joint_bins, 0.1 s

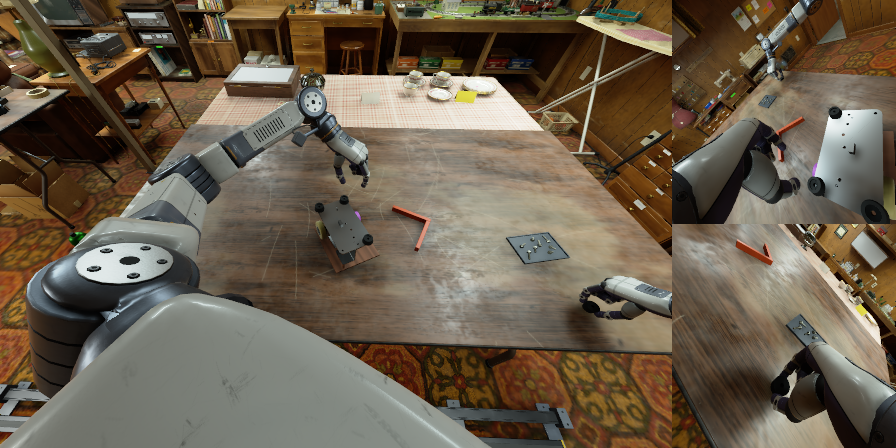R joints 47 42 -33 48 87 -71 -70, 632 -408 26, 0 0 -100, 57 82 0, 12, tips 15 28 124, 16 65 125, 7 45 62, -10 43 56, -22 42 51. L joints 52 52 -43 85 104 -79 -58, 559 264 179, 1 -12 -99, -18 98 -12, 29, tips 15 -16 124, 15 -77 125, 6 -44 74, -10 -40 66, -21 -39 60. Torso joints 681. Base. Head 32 52. Camera 114 40 625, 52 33 -79, 53 -85 0

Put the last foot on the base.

128 128 130 131 131 123 134 0 128 128 128 128 128 128 128 128 128 128 128 128 128 128 128 122 129 134 135 138 133 127 78 128 128 128 128 128 128 128 128 128 128 128 128 128 128 128 128 128 128 128 128 128
